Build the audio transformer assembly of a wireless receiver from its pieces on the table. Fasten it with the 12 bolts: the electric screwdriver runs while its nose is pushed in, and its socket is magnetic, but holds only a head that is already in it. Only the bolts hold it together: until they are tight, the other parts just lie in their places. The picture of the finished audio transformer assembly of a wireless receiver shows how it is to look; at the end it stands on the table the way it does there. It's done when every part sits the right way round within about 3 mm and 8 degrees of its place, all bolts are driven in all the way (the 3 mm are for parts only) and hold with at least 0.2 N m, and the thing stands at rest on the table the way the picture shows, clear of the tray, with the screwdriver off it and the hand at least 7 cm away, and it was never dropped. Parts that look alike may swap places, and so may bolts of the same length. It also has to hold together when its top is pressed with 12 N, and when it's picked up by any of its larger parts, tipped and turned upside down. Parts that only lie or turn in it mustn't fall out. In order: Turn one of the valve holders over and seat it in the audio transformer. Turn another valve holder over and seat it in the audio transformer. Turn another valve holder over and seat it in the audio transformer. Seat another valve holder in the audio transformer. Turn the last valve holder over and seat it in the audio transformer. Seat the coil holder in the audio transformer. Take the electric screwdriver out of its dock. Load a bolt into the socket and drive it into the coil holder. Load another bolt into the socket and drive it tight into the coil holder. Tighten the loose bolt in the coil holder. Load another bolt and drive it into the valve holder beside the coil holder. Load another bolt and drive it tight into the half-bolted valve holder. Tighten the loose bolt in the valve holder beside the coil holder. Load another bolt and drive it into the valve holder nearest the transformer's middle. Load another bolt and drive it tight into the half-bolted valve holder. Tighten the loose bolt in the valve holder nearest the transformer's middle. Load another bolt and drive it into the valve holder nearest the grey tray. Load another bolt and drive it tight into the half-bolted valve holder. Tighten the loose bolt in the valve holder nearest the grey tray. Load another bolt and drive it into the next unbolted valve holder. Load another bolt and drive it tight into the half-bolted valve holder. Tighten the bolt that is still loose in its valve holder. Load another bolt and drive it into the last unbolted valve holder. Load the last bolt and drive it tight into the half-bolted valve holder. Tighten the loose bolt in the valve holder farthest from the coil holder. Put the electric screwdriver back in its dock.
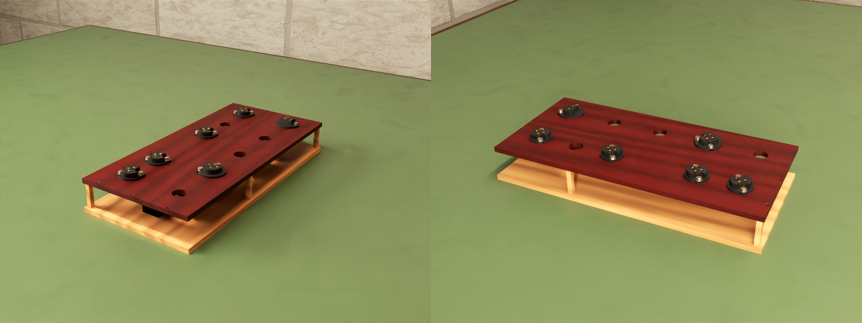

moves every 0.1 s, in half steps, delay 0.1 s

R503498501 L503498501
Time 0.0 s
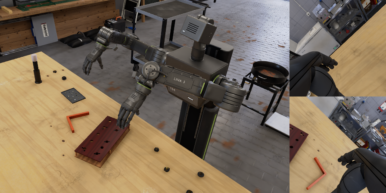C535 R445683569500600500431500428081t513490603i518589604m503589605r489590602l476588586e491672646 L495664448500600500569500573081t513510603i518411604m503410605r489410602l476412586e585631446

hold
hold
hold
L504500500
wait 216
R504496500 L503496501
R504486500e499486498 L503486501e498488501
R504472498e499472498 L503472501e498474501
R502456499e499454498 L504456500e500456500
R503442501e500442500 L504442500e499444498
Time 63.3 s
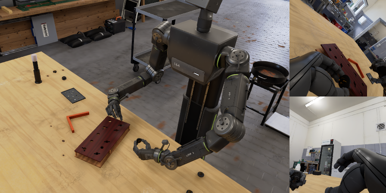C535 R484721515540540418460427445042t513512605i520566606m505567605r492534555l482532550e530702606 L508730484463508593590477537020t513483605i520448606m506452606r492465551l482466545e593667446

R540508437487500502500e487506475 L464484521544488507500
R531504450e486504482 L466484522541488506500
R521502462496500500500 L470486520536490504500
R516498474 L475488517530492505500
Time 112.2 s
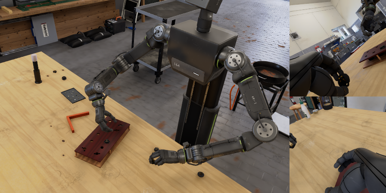C535 R476721502574567494466529411042t513512605i520567605m506566605r492534555l482533550e481684594 L525731457434575505575565513021t513479605i520444606m506448605r491465550l482466546e633671450

R513480504509522461500 L465472541516502532500
R515480503509524461500 L464472539516502532500e462520506
R515480503509524461500 L464472539516502530500t502494499
R515482503509522461500 L466472538517502529500
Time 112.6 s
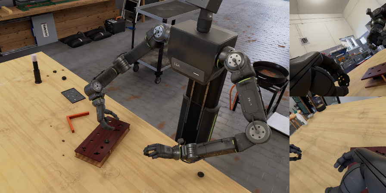C535 R478718502584552488463540416042t513512605i520567605m506566605r492534555l482533550e482684595 L519727463423563511563575518021t513479605i520444606m506448605r491465550l482466546e628675452

R513482504508522462500 L466472538517504529500
R513482504508522462500 L466472538517504529500t501494499i499504499
R516482505509524461500 L464472539518504531500t500494499
R519480506509524461500 L466472540517504529500
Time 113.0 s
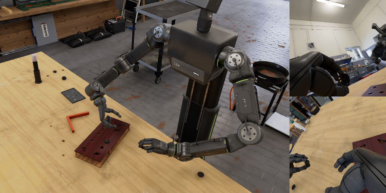C535 R481714502592531476463554425042t513512605i520567605m506566605r492534555l482533550e484686597 L512721471413545519548583526021t514479605i520444606m506448605r491465550l482466546e621679454

R521482505508522462500 L468474539517506529500i499505499
R520482503508522462500 L468472539519508528500
R520484499506518468500 L471474540519510528500
R520486494506516472500 L472474541518510527500
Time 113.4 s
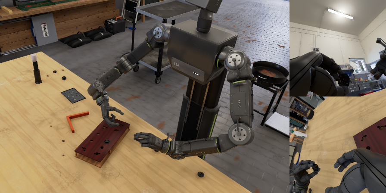C535 R484710502593512465466566433042t513512605i520567605m506566605r492534555l482533550e487687600 L506716477407527526535587534021t513479605i520444606m506448605r491465550l482466546e614684457

R520490487503512480500 L474474541518510527500
R521492485503508485500 L475474540518510527500e450516521
R521496485 L477476534516508523500
R520500483 L482478531513508520500
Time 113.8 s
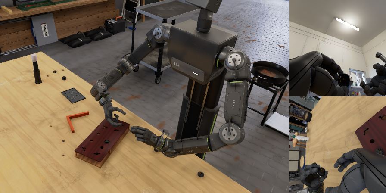C535 R487708500591502459470571436042t513512605i520567605m506566605r492534555l482533550e489688601 L501712483406511533525588541021t513479605i520444606m506448605r491465550l482466546e606688461

R517500485 L486482525511506517500
R514500488 L489488519508504512500
R511498495 L493492513
L496496506502502504500
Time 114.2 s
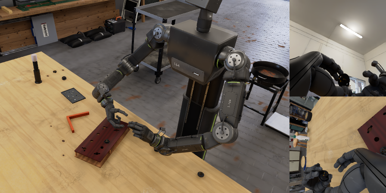C535 R489708498591501459471572437042t513512605i520567605m506566605r492534555l482533550e489689599 L498709488407499537517587546021t513479605i520444606m506448605r491465550l482466546e600690464

R504498500 Lt500494499
hold
hold
hold
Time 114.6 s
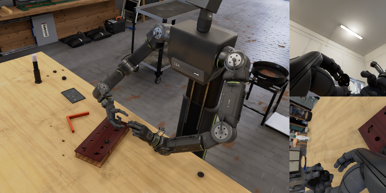C535 R490708497591501459471572437042t513512605i520567605m506566605r492534555l482533550e489690599 L498708489407497538516587547021t513479605i520444606m506448605r491465550l482466546e599690465

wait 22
R504498495
R505498488500498500500
R508496480502496499500 Lm499501500
R510496477502496499500
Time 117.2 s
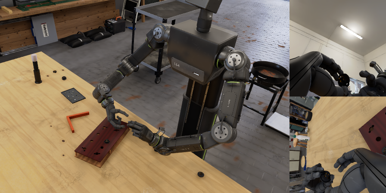C535 R490708496591501459471572437042t513512605i520567605m506566605r492534555l482533550e489690599 L498708489407497538516587547021t513479605i520444606m506448605r491465550l482466546e599690465

R513496477502496499500
R514498484
R516498487500498500500
R518498491
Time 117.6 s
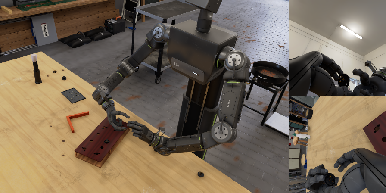C535 R492708493592501461473573437042t513512605i520567605m506566605r492534555l482533550e489690595 L498708489407497538516587547020t513479605i520444606m505448606r491465550l482466546e599690465

R517498494
R513498495
R510500497
hold
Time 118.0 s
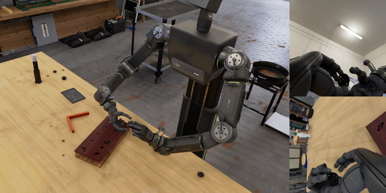C535 R494708491592501462473573437042t513512605i520567605m506566605r492534555l482533550e489691594 L498708489407497538516587547020t513479605i520444606m505448606r491465550l482466546e599690465

hold
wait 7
Lt500494499
hold
hold
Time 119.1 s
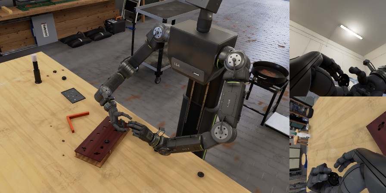C535 R494708491592501462473573437042t513512605i520567605m506566605r492534555l482533550e490691594 L498708489407497538516587547020t512479605i520444606m505448606r491465550l482466546e599690465

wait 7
R502498504
hold
R502498504
hold
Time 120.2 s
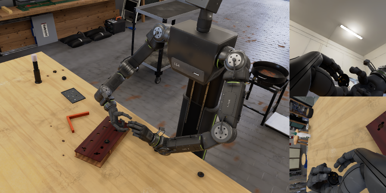C535 R494708492592501462473573437042t513512605i520567605m506566605r492534555l482533550e489691594 L498708489407497538516587547020t512479605i520444606m505448606r491465550l482466546e599690465

hold
hold
hold
hold
Lt501494499
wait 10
Lt502494499
hold
Rt500505500i500497500m500497500
Rt500507500i500495500m500495500
Rm500495500
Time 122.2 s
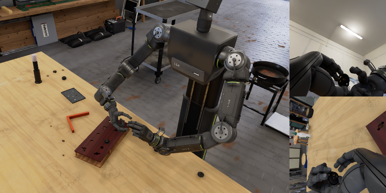C535 R494708492592501462473573437041t513513605i520566605m506566605r492534555l482533550e489691594 L498708489407497538516587547020t513479605i520444606m505448606r491465550l482466546e599690465

Rt500505500i500495500m500495500 Lt500494499
Rt500505500i500495500m500495500
Ri500495500m500495500
Rt500505500i500495500m500495500
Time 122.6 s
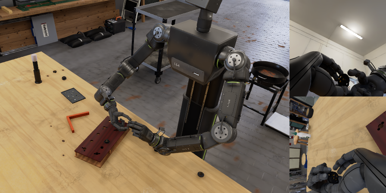C535 R494708492592501462473573437029t513519605i520561605m505560605r492534555l482533550e489691594 L498708489407497538516587547020t513479605i520444606m505448606r491465550l482466546e599690465

Rt500505500i500495500m500495500
Rt500500499i500495500m500495500
Ri500499500m500497500
Rt500506499i499499500m500498499
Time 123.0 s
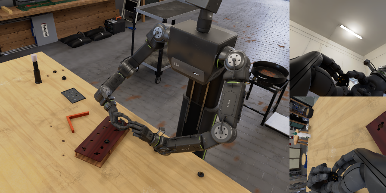C535 R494708492592501462473573437019t513523605i520554605m506555606r492534555l482533550e489691594 L498708489407497538516587547020t513479605i520444606m505448606r491465550l482466546e599690465

Rt500507499r500500498l500500498 Li499504499
Rt500506499
Ri500498499m499497499r500500498 Li499505499
Rr500500498l500500499
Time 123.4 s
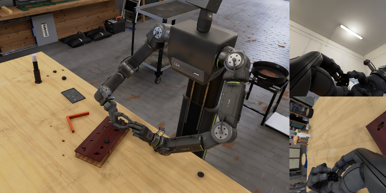C535 R494708492592501462473573437018t513524604i520555606m506555606r492534554l482533549e489691594 L498708489407497538516587547020t513479605i520444606m505448606r491465550l482466546e599690465

hold
Rm500497499
Rl501501499
hold
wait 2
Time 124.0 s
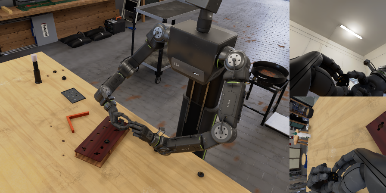C535 R494708492592501462473573437018t513524604i520554605m505555606r492534552l482534546e489691594 L498708489407497538516587547020t513479605i519444606m505448606r491465550l482466546e599690465

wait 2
Lt499494499
Lt499495499i500504499
Lt500498500i500501500
Lt500501500i500499500m500499500
Lt500501500
Lt500502500i500498500m500497500
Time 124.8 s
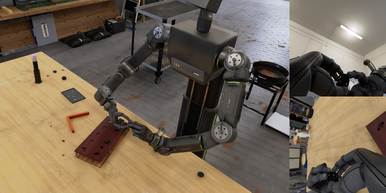C535 R494708492592501462473573437018t513524604i520554605m505555606r492534552l482534546e489691594 L498708489407497538516587547022t513480605i520443606m505448606r491465550l482466546e599690465

Lt500502500i500497500m500497500
Lt500505500i500495500m500493500r500500501
Lt500507500i500494500m500490500r500501502l500501502
Lt500504500r500502503l500501503
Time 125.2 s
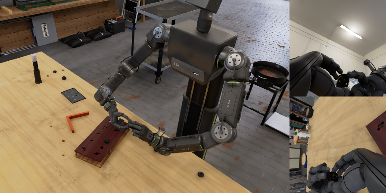C535 R494708492592501462473573437018t513524604i520554605m505555606r492534552l482534546e490691594 L498708489407497538516587547028t513482605i520440606m505444606r491465551l482466546e599690465

Lt500501500r500501503l500501503
Lm500499500
Li500501500r500500502l500500501
Li500500499m500499500l500500501
L504498500t500502499i500498499m500497499r500500501
L508500498m500497500
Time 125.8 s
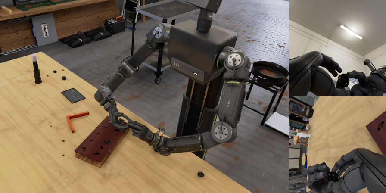C535 R494708492592501462473573437018t513524604i520554605m505555606r492534552l482534546e490691594 L498708489407497538516587547037t513486605i520436605m505436606r492467555l482467550e599690465

L513500495
L517500494t500501500
Rt500505499 L525498492
L530498489
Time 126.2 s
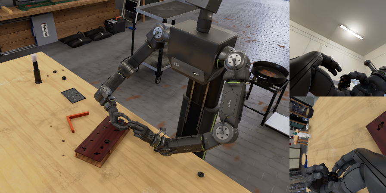C535 R494708492592501462473573437018t513524604i520554605m505555606r492534552l482534546e489691594 L499708488407497538516587547042t513488604i520434605m505433606r491466555l482467550e601690464

L533500490
L529500492
L521500494
hold
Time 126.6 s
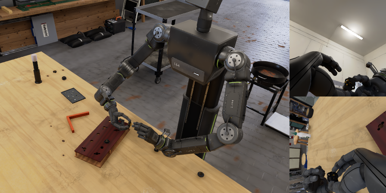C535 R494708492592501462473573437017t512525604i520554605m505555606r492534552l482534546e490691594 L504708486407497538516587547042t513488604i520434605m505433606r491466555l482467550e605689462

hold
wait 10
Rm500498499
hold
hold
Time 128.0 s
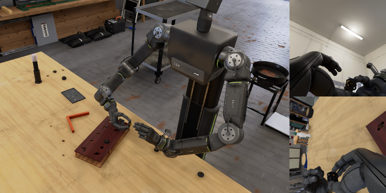C535 R494708492592501462473573437017t512525604i520554605m505555606r492534552l482534546e489691594 L505708486407497538516587547042t513488604i520434605m505433606r491466555l482467550e606689462

hold
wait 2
Le504506507
Le510512515
R501500502 L503500501
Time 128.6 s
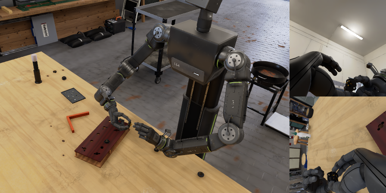C535 R494708492592501462473573437017t512525604i520554605m505555606r492534552l482534546e489691594 L505708486407497538516587547042t513488604i520434605m505433606r491466555l482467550e606689462

R499500503499498503500 L508500498500500496500
R496504500497496508500 L512502494498502492500
R491506496497492515500 L518504486497504486500
R487510493495486521500 L524506481497506481500
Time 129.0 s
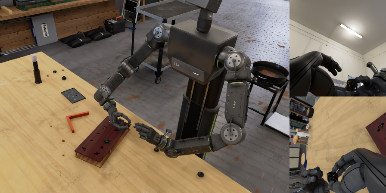C535 R494708492593503463472571436017t512525604i520554605m505555606r492534552l482534546e489691594 L506709485408500538519586546042t513488604i520434605m505433606r491466555l482467550e609690463

R481512489492482529500 L532508475495508473500
R478514489491480534500 L539512471495510469500
R475514486491478539500 L542512467493512465500
R472516485491476540500 L543514466492512463500
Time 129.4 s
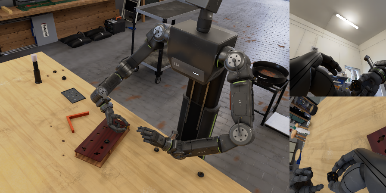C535 R491711490595514471469565431017t512525604i520554605m505555606r492534552l482534546e487689590 L510711481410513542532584544042t513488604i520434605m505433606r491466555l482467550e615685458

R472518485491476540500 L543514465492510462500
R473520487491476540500 L543516466493508461500
R471522488490476541500 L543514466493506461500
R472522490490476541500 L546512467492506462500
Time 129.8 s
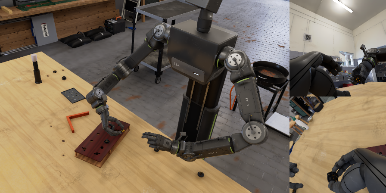C535 R485715488592537484466552422017t512525604i520554605m505555605r492534552l482534546e483687584 L519715475419537546555575537042t513488604i520434605m505433606r491466555l482467550e624676451

R469520489490476541500 L548510466492504462500
R471520488490476541500 L551510465491502460500
R471520488490476541500 L552512462489500461500
R472520490490476541500 L552512462489498461500
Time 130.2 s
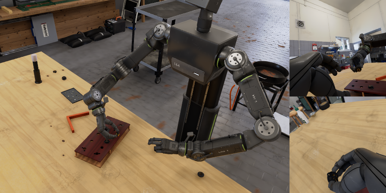C535 R481719486583555493466540415017t512525604i520554605m505555605r492534552l482534546e481685579 L526717470429554545570564533042t513488604i520434605m505433606r491466555l482467550e632667447

R474520489490476541500 L552510462489496461500
R474520489490476541500 L550506461489496461500
R476520488491476540500 L550506461488494463500
R474520489491476540500 L550506461488492463500
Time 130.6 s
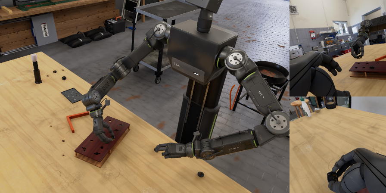C535 R475724484569573500471527408017t512525604i520554605m505555605r492534552l482534546e480683575 L535720463443571540582548531042t513488604i520434605m505433606r491466555l482467550e640659446

R474520489490476541500t501504499 L549508464486490464500
R474520489490476541500 L550506465485490463500
R477520490490474541500 L550506465484490464500e551522543
R478520491490474541500 L552504462484488464500
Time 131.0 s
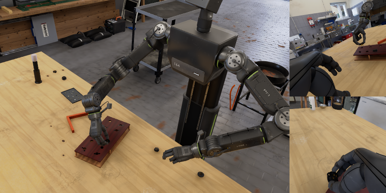C535 R470728482547588505481515403017t513525604i520555605m505555605r492534552l482534546e479682572 L545722455460586531590530533042t513488604i520434605m505433606r491466555l482467550e648657449

R478520491490476541500 L551502460483484466500
R476522492490476541500 L551500460481482467500
R473522491491476539500 L552500462480482470500
R473522491490478537500 L553498464480482470500
